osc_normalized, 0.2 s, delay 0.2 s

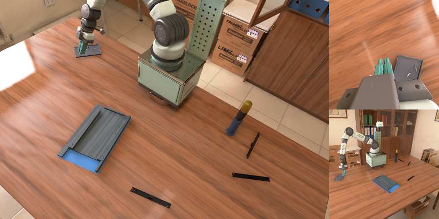R 119 -505 836, 39 -8 -92, -21 -98 0, 6. Camera 781 397 1703, -56 -28 -78, -57 81 12

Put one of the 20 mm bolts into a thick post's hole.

[0.165, 0.199, 0.035, 0.055, 0.139, -0.164, 0.93]
